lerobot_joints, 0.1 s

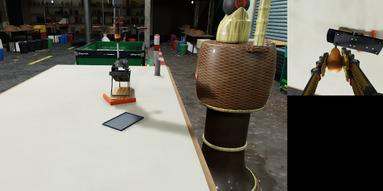R joints -2 22 14 92 -9 51 -7, 637 -17 340, 2 -13 -99, -25 96 -13, 36. Torso joints 301. Base. Camera 455 1289 400, 3 -95 -31, -100 -3 1
{"j1.pos": -1.7, "j2.pos": 21.7, "j3.pos": 13.7, "j4.pos": 92.5, "j5.pos": -9.4, "j6.pos": 51.2, "j7.pos": -6.7, "grip.pos": 27, "t1.pos": 301.0, "forward.pos": 0.0, "left.pos": 0.0, "turn_left.pos": 0.0}

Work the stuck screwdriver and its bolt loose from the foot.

{"j1.pos": -1.7, "j2.pos": 22.1, "j3.pos": 14.3, "j4.pos": 92.9, "j5.pos": -9.6, "j6.pos": 50.1, "j7.pos": -6.5, "grip.pos": 15, "t1.pos": 300.6, "forward.pos": 0.0, "left.pos": 0.0, "turn_left.pos": 0.0}
